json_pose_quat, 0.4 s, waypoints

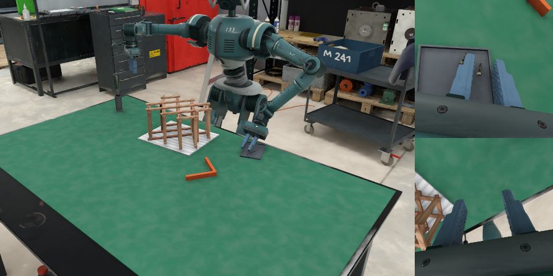R 441 -340 280, 1 0 -100, -35 -94 0, 46. L 383 371 33, 81 4 -59, 14 -98 11, 24. Base. Camera 1646 1192 821, -69 -58 -44, -64 76 1
{"right": {"position": [0.441, -0.340, 0.280], "rotation": [0.001, 0.984, -0.178, 0.004], "gripper": 0.046}, "left": {"position": [0.383, 0.371, 0.033], "rotation": [0.019, 0.888, 0.086, 0.452], "gripper": 0.024}, "base": [0.000, 0.000, 0.000]}

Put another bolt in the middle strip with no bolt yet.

{"left": {"position": [0.380, 0.373, 0.021], "gripper": 0.014}}
